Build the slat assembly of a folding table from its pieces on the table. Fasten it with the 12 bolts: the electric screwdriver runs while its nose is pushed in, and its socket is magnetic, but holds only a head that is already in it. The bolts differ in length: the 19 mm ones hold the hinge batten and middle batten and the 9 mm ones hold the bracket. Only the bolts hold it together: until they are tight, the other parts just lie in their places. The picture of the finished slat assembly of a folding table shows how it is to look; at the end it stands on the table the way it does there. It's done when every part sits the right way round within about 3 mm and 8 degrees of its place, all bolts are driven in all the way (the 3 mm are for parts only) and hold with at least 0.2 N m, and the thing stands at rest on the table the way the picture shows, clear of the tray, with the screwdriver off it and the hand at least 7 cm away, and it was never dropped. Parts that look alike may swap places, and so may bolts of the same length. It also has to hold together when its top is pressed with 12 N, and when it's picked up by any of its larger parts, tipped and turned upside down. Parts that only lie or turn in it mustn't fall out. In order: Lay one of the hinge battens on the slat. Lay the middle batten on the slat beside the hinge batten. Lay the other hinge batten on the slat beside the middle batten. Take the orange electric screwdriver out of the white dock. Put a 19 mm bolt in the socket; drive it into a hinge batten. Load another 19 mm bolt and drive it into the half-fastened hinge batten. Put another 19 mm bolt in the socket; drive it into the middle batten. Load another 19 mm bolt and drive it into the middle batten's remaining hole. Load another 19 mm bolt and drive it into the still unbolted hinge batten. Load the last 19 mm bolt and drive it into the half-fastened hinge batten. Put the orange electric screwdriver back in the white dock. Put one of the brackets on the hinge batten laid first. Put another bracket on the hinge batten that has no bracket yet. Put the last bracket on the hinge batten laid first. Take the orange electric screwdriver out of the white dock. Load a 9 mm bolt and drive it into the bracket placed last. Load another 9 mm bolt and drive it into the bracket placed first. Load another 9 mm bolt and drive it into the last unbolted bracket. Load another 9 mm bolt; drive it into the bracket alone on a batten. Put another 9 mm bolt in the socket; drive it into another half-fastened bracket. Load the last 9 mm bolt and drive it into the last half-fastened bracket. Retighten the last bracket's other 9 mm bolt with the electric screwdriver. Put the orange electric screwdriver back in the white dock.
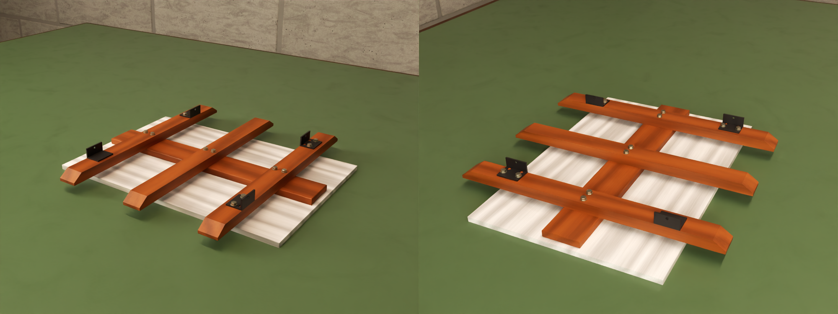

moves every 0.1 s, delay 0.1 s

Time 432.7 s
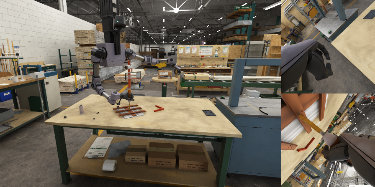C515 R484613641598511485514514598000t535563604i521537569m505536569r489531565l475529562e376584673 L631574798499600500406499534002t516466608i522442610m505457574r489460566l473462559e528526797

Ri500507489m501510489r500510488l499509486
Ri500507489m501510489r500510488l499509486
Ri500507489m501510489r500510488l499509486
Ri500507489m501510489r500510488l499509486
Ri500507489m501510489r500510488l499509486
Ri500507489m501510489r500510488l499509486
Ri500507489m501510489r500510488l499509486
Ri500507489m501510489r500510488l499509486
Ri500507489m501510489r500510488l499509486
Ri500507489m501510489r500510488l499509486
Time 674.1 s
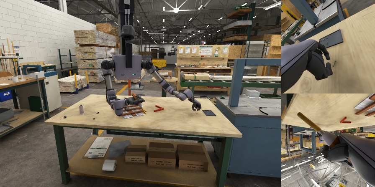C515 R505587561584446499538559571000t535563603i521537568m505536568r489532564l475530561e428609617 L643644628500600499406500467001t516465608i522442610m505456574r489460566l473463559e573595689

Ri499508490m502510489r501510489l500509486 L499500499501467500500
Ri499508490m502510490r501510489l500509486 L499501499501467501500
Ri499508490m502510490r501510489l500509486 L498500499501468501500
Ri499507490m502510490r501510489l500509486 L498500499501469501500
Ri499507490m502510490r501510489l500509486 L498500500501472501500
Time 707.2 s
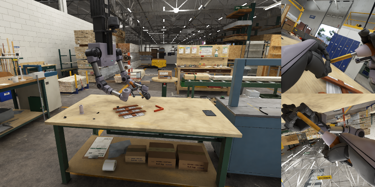C515 R496581671576446535484537592000t535563603i521537568m505536568r489532564l475530561e393582667 L507617663453522415424539552000t516459607i521449609m505456567r488459559l473461554e451580753

Ri499508490m502510490r501510489l500509486 L500499499502499504500
Ri499508490m502510490r501510489l500509486 L498500500505497510500
Ri499508490m502510490r501510489l500509486 L497502501507495514500
R500500501i499508490m502510490r501510489l500509486 L497502502507494516500
Ri499508490m502510490r501510489l500509486 L498501501505495512500t501498500
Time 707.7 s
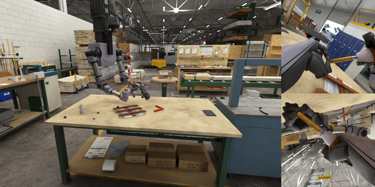C515 R496581671576445535485537592000t535563603i521537568m505536568r489532564l475530561e393582667 L506618663454522414417524550000t516459607i521449609m505456567r488459559l473461554e446581754

Ri499508490m502510490r501510489l500509486
Ri499508490m502510490r501510489l500509486 L500500499501499502500
Ri499508490m502510490r501510489l500509486 L502501499
Ri499508490m502510490r501510489l500509486 L502501499500500500500
Ri499508490m502510490r501510489l500509486
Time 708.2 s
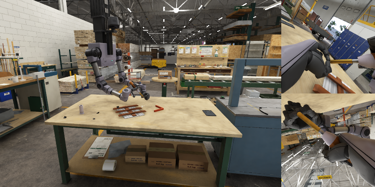C515 R496582671576445535485537592000t535563603i521537568m505536568r489532564l475530561e393582667 L506618663455520413414515548000t516459607i521449609m505456567r488459559l473461554e442582754

Ri499508490m502510490r501510489l500509486
Ri499508490m502510490r501510489l500509486
Ri499508490m502510490r501510489l500509486
Ri499508490m502510490r501510489l500509486
Ri499508490m502510490r501510489l500509486
Ri499508490m502510490r501510489l500509486
Ri499508490m502510490r501510489l500509486
Ri499508490m502510490r501510489l500509486
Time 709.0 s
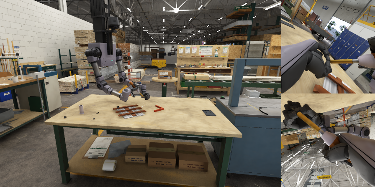C515 R496582671576445535485537592000t535563603i521537568m505536568r489532564l475530561e393582667 L507618663455520413414515548000t516459608i521449609m505456567r488459559l473461554e442582754

Ri499508490m502510490r501510489l500509486
Ri499508490m502510490r501510489l500509486
Ri499508490m502510490r501510489l500509486
Ri499508490m502510490r501510489l500509486
Ri499508490m502510490r501510489l500509486
Ri499508490m502510490r501510489l500509486
Ri499508490m502510490r501510489l500509486
Ri499508490m502510490r501510489l500509486
Ri499508490m502510490r501510489l500509486
Ri499508490m502510490r501510489l500509486
Ri499508490m502510490r501510489l500509486
Ri499508490m502510490r501510489l500509486
Ri499508490m502510490r501510489l500509486
Ri499508490m502510490r501510489l500509486
Ri499508490m502510490r501510489l500509486
Ri499508490m502510490r501510489l500509486
Ri499508490m502510490r501510489l500509486
Ri499508490m502510490r501510489l500509486
Ri499508490m502510490r501510489l500509486
Ri499508490m502510490r501510489l500509486
Ri499508490m502510490r501510489l500509486
Ri499508490m502510490r501510489l500509486 Lt500498500
Ri499508490m502510490r501510489l500509486
Ri499508490m502510490r501510489l500509486
Ri499508490m502510490r501510489l500509486
Ri499508490m502510490r501510489l500509486
Ri499508490m502510490r501510489l500509486
Ri499508490m502510490r501510489l500509486
Ri499508490m502510490r501510489l500509486
Ri499508490m502510490r501510490l500509486
Ri499508490m502510490r501510490l500509486
Ri499508490m502510490r501510489l500509486
Ri499508490m502510490r501510489l500509486
Ri499508490m502510490r501510489l500509486 L500501499
Ri499508490m502510490r501510489l500509486 Lt500499500i500502499
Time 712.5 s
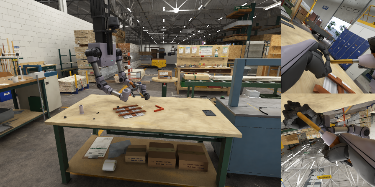C515 R496582671576445535485536592000t535563603i521537568m505536568r489532564l475530561e393582667 L507618663455520413414515548000t516459608i521449609m505456567r488459559l473461554e443582754

Ri499508490m502510490r501510489l500509486 Lt500501500i500499500
Ri499508490m502510490r501510489l500509486
Ri499508490m502510490r501510489l500509486 Lt500501500i500499500
Ri499508490m502510490r501510489l500509486 Lt500501500i500499500
Ri499508490m502510490r501510489l500509486 Lt500503500i500498500
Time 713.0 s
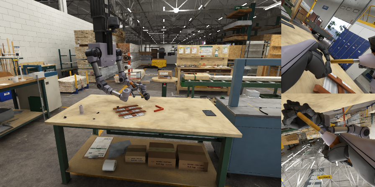C515 R496581671576445534485536592000t535563603i521537568m505536568r489532564l475530561e393582667 L507618663455520413414515548000t515460608i521447609m505456567r488459559l473461554e443582754

Ri499508490m502510490r501510489l500509486 Lt500505500i500495500
Ri499508490m502510490r501510489l500509486 Lt500505500
Ri499508490m502510490r501510489l500509486 L500500500t500502500m500500502r500500502l500500501
Ri499508490m502510490r501510489l500509486 Lm500500504r500501504l500501503
R495493500i499508490m502510490r501510489l500509486 L506500508502500499500t500500501i500499501m500500505r500501505l500501504
